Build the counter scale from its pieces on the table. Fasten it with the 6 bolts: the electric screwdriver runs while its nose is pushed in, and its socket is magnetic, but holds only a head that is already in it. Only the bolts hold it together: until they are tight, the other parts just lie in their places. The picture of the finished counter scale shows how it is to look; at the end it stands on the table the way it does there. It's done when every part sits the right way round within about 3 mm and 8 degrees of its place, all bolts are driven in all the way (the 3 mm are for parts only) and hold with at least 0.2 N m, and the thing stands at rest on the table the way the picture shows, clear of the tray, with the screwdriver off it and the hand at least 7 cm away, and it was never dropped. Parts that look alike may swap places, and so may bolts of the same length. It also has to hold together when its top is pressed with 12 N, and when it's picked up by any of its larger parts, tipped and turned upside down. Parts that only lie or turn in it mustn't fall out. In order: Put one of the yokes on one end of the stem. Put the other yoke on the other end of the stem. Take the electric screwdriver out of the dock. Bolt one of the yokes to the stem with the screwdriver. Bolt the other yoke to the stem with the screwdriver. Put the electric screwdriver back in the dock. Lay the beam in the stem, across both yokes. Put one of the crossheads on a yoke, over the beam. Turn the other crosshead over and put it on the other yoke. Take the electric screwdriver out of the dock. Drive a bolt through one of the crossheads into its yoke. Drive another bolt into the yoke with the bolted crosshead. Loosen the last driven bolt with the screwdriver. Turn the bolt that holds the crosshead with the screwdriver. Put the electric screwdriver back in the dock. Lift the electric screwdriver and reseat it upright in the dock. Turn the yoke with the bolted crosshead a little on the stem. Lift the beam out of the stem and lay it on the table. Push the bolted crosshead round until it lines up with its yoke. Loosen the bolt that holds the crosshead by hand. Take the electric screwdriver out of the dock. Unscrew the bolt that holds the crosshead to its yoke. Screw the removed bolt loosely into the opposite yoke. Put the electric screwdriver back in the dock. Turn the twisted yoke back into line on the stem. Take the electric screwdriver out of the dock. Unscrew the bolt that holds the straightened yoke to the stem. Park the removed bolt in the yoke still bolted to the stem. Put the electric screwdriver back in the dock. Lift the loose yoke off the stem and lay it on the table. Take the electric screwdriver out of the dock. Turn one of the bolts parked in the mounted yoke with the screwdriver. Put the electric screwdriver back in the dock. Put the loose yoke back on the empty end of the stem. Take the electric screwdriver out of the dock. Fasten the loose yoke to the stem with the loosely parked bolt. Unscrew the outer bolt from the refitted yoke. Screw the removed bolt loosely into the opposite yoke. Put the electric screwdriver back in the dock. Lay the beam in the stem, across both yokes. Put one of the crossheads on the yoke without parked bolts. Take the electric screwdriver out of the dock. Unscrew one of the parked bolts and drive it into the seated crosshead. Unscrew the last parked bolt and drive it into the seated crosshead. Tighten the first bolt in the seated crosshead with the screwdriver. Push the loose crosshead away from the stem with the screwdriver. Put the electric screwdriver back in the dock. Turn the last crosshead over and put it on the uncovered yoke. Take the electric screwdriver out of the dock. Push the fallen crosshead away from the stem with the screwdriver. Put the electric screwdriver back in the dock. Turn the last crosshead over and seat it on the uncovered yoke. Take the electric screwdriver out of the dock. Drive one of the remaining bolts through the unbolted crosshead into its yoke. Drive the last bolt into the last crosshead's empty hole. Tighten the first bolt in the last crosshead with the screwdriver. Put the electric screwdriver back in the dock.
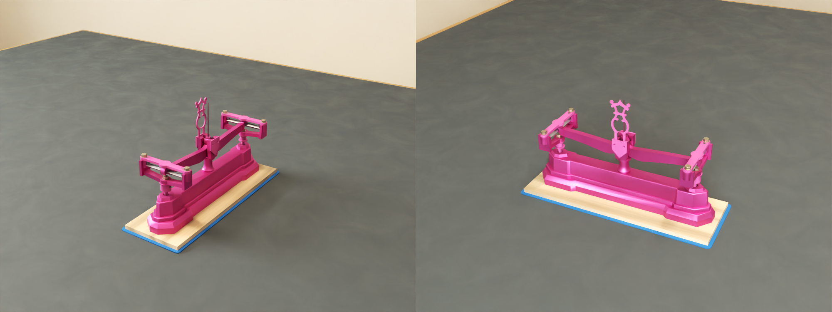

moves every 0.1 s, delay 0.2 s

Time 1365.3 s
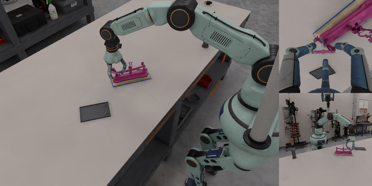C546 R463693467500600500567500426058t500463647i532519646m468518646e539596439

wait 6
R500500500500501500500
R499500500500503500500
R499500500500505500500
R499501500500506500500
R500501501500506500500
R500500501500506500500
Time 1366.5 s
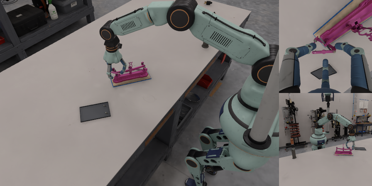C546 R463693467499600500563500423058t500463647i532519646m468518646e538596439

R499500500500506500500
R499500500500506500500
R499500500500506500500
R499500501500506500500i499500500
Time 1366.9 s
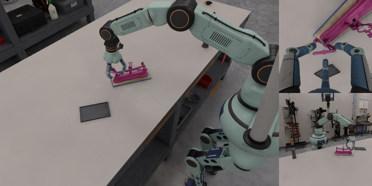C546 R463693467499600500556500417058t500463647i533519646m468518646e538597439

R500500501500506500500
R500500501500506500500
R500500501500504500500i497500500
R500500500500503500500t500499500
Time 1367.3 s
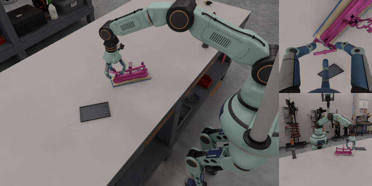C546 R462693467499600500548500412059t500463647i534519647m468518646e538597439

Ri497500500
Ri497500500
hold
Ri497500500
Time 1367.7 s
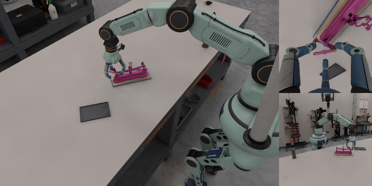C546 R462693467499600500545500411059t500463646i533519647m468518646e538597439

Ri496500500
hold
hold
hold
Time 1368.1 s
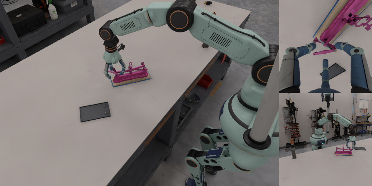C546 R462693467499600500545500411058t500463646i533518647m468518646e538597439

Ri497500499
hold
hold
hold
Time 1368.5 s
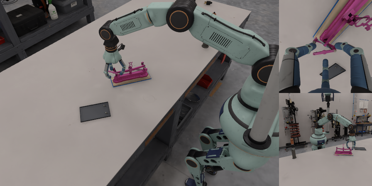C546 R462693467499600500545500411058t500463646i532518647m468518646e538597439

Ri496500499
hold
hold
hold
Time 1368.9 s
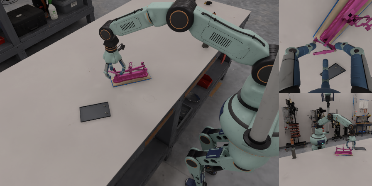C546 R462693467499600500545500411058t500463646i532518647m468518646e538597439

hold
hold
hold
hold
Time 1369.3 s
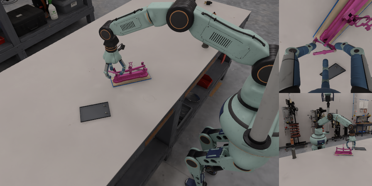C546 R462693467499600500545500411058t500463646i532518646m468518646e538597439

hold
hold
hold
hold
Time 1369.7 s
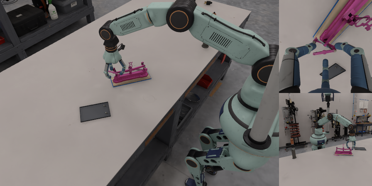C546 R462693467499600500545500411058t500463646i532518646m468518646e538597439

hold
hold
Rt500500501
hold
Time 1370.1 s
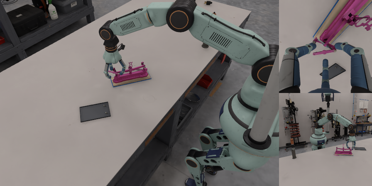C546 R462693467499600500545500411058t500463646i532518646m468518646e538597439

hold
hold
hold
hold
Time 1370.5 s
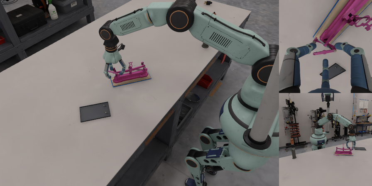C546 R462693467499600500545500411058t500463647i532519646m468518646e538597439

Rt500499499
Ri496500500
hold
hold
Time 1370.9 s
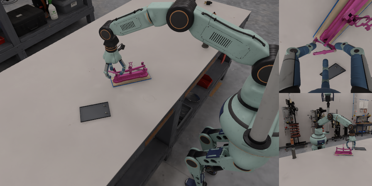C546 R462693467499600500545500411058t500463647i532519646m468518646e538597439

hold
hold
Ri496500499
hold
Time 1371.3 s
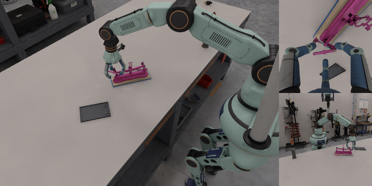C546 R462693467499600500545500411058t500463646i532519647m468518646e538597439

hold
Rt500500501
hold
hold
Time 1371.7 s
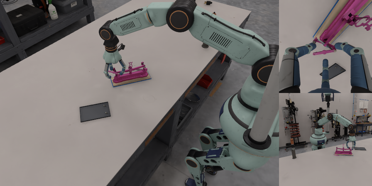C546 R462693467499600500545500411058t500463646i532518647m468518646e538597439

hold
Rt500500499
hold
hold
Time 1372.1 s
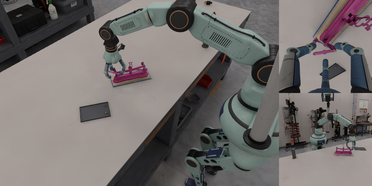C546 R462693467499600500545500411058t500463647i532519647m468518646e538597439

hold
hold
hold
hold
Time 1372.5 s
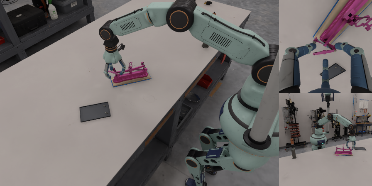C546 R462693467499600500545500411058t500463646i532519647m468518646e538597439

hold
hold
hold
Rt500500501
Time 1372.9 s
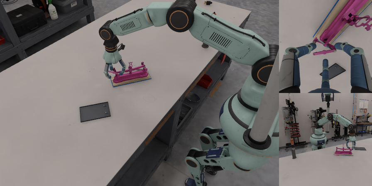C546 R462693467499600500545500411058t500463646i532519647m468518646e538597439

hold
hold
hold
hold
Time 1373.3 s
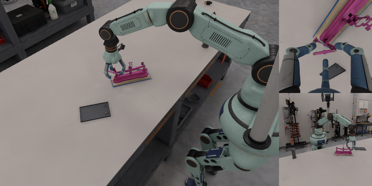C546 R462693467499600500545500411058t500463647i532519647m468518646e538597439

hold
hold
Rt500499499
hold
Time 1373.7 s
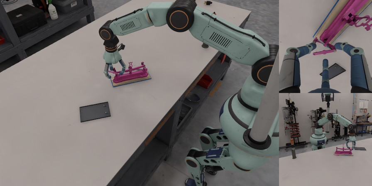C546 R462693467499600500545500411058t500463647i532519647m468518646e538597439

R500500501500501500500
R499500501500503500500
R499500501500504500500i496500499
R500500501500504500500
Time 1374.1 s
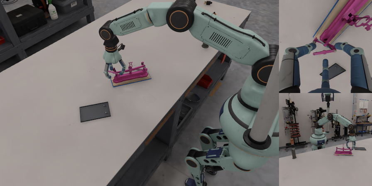C546 R462693467499600500545500411058t500463646i532519647m468518646e538597439

R500500501500504500500
R500500500500503500500t500499501i495499499
R500500500
hold
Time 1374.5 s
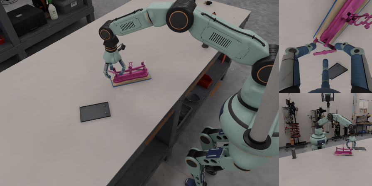C546 R462693467499600500540500408058t500463646i532519646m468518646e538598439

hold
hold
hold
hold
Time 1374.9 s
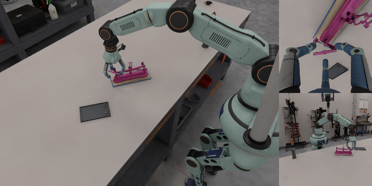C546 R462693467499600500539500408058t500463647i532519646m468518646e538598439

hold
hold
Ri496498499
hold
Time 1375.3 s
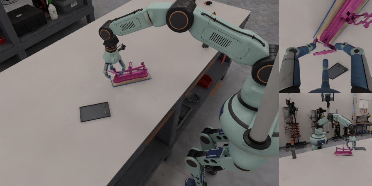C546 R462693467499600500539500408058t500463647i532519646m468518646e538598439

hold
Ri496499500
hold
hold
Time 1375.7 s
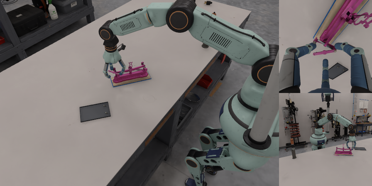C546 R462693467499600500539500408058t500463647i532518646m468518646e538598439

hold
hold
hold
hold
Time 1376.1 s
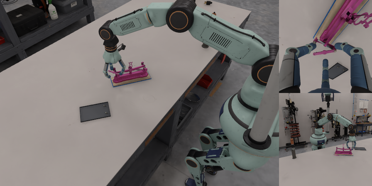C546 R462693467499600500539500408058t500463647i532518647m468518646e538598439

Rt500499500
hold
hold
hold
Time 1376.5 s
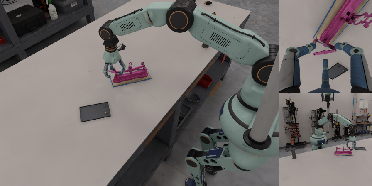C546 R462693467499600500539500408058t500463647i532518647m468518646e538598439

hold
hold
Ri497499499
hold
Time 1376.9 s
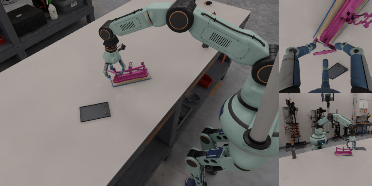C546 R462693467499600500539500408058t500463647i532518647m468518646e538598439

hold
hold
hold
hold
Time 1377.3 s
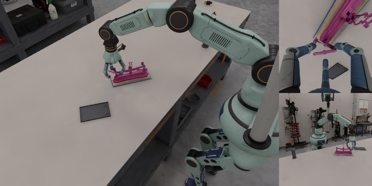C546 R462693467499600500539500408058t500463647i532518647m468518646e538598439

hold
hold
hold
hold
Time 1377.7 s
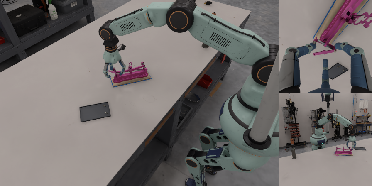C546 R462693467499600500539500408058t500463647i532518647m468518646e538598439

hold
hold
Rt500500499
hold
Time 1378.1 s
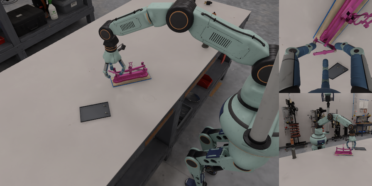C546 R462693467499600500539500408058t500463647i532518647m468518646e538598439

hold
Rt500499500
Rt500499501
hold
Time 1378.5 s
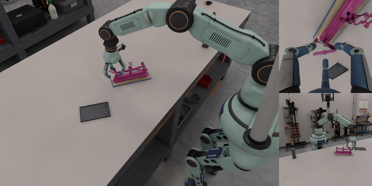C546 R462693467499600500539500408058t500463646i532518647m468518646e538598439

hold
hold
hold
hold
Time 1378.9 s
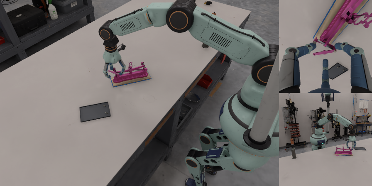C546 R462693467499600500539500408058t500463646i532518646m468518646e538598439

hold
hold
hold
hold
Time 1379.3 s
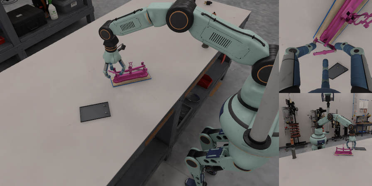C546 R462693467499600500539500408058t500463647i532518647m468518646e538598439

hold
hold
hold
hold
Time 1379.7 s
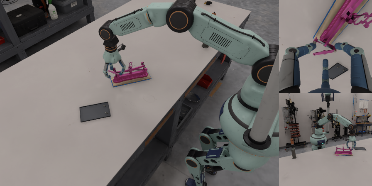C546 R462693467499600500539500408058t500463647i532518647m468518646e538598439

hold
hold
hold
R500500500500501500500
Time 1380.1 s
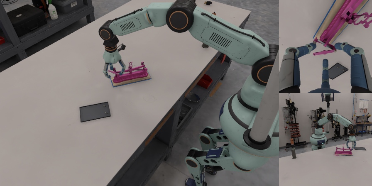C546 R462693467499600500539500408058t500463647i532518647m468518646e538598439

R500500500500502500500
R500500501500502500500t500500501i498499500
R500500501500503500500
R500500501500505500500
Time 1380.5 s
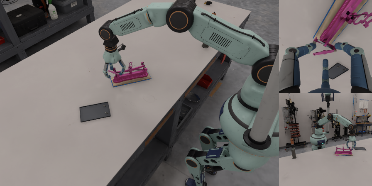C546 R462693467499600500538500408058t500463647i532518647m468518646e538598439

R500501500500504500500i496500499
R500501500500503499500t500499500
hold
hold
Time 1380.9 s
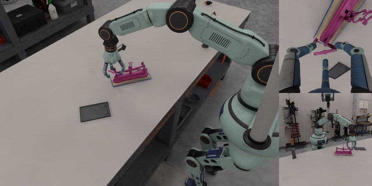C546 R462693467499600500534500406058t500464647i533518647m468518646e538598439

Rt500499499i495500499
hold
hold
hold
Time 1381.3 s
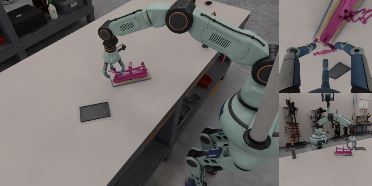C546 R461693467500600500533500406058t500463647i533518647m468518646e537598439

Ri495500499
hold
Ri494501499
hold
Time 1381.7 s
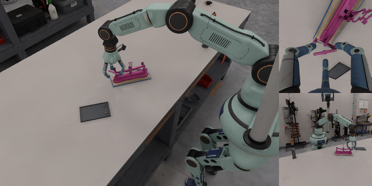C546 R462693467500600500533500406058t500463646i533518646m468518646e537599439

Rt500499501
hold
hold
hold
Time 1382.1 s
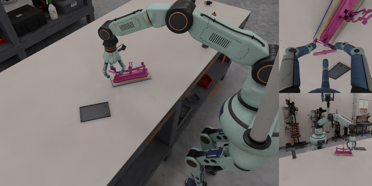C546 R462693467500600500533500406058t500463646i533518646m468518646e537599439

hold
hold
hold
Ri493500500
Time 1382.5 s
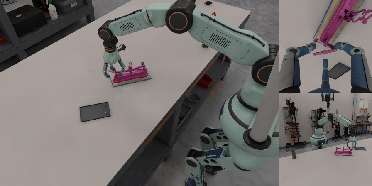C546 R462693467500600500533500406058t500463647i533518646m468518646e537598439

hold
hold
hold
hold
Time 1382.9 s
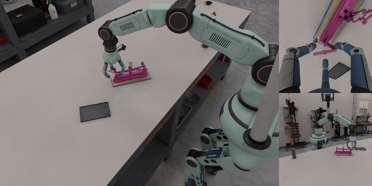C546 R462693467500600500533500406058t500463647i533518647m468518646e537598439

Rt500499500
Ri493501498
hold
hold
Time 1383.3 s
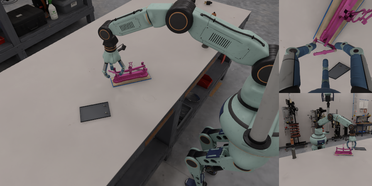C546 R462693467500600500533500406058t500463647i533518647m468518646e537599439

hold
hold
hold
hold
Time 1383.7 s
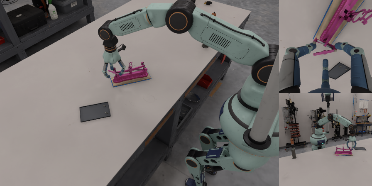C546 R462693467500600500533500406058t500463647i532519647m468518646e537599439

hold
hold
Ri492500499
hold
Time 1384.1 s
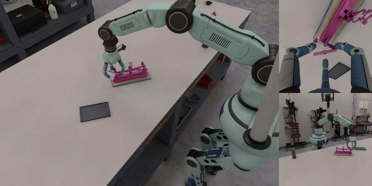C546 R462693467500600500533500406058t500463647i532519647m468518646e537598439

hold
hold
Ri492500498
hold
